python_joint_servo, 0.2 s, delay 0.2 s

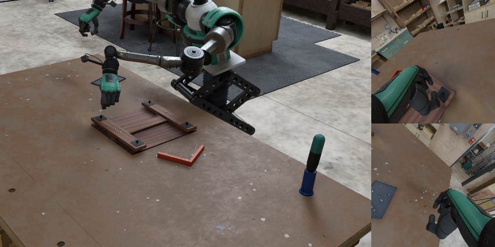R joints 105 66 -78 111 76 -70 32, 572 -230 933, 0 0 -100, 97 26 0, 8, tips 17 31 107, 18 64 108, 6 43 74, -10 40 66, -21 39 60. L joints 89 37 -69 68 31 -96 101, 700 357 836, 17 6 -98, -24 -97 -10, 9, tips 17 -30 106, 18 -64 108, 6 -44 75, -10 -40 66, -21 -39 60. Torso joints 147. Base. Camera 1245 2053 1714, -42 -78 -47, -89 45 5
right.servo_j([1.831, 1.156, -1.355, 1.931, 1.325, -1.214, 0.551])
right.gripper.move(0.008)
right.move_thumb(0.017, 0.031, 0.107)
right.move_index(0.018, 0.064, 0.108)
right.move_middle(0.006, 0.043, 0.074)
right.move_ring(-0.010, 0.040, 0.066)
right.move_little(-0.021, 0.039, 0.060)
left.servo_j([1.551, 0.648, -1.209, 1.183, 0.533, -1.684, 1.771])
left.gripper.move(0.009)
left.move_thumb(0.017, -0.030, 0.106)
left.move_index(0.018, -0.064, 0.108)
left.move_middle(0.006, -0.044, 0.075)
left.move_ring(-0.010, -0.040, 0.066)
left.move_little(-0.021, -0.039, 0.060)
torso.move(0.147)
base.move(0.000, 0.000, 0.000)

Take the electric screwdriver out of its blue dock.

right.move_ring(-0.010, 0.041, 0.066)
left.servo_j([1.648, 0.650, -1.370, 1.236, 0.483, -1.756, 1.435])
left.move_thumb(0.018, -0.030, 0.106)
left.move_index(0.017, -0.064, 0.108)
left.move_middle(0.007, -0.044, 0.075)
left.move_ring(-0.010, -0.041, 0.066)
left.move_little(-0.021, -0.039, 0.059)
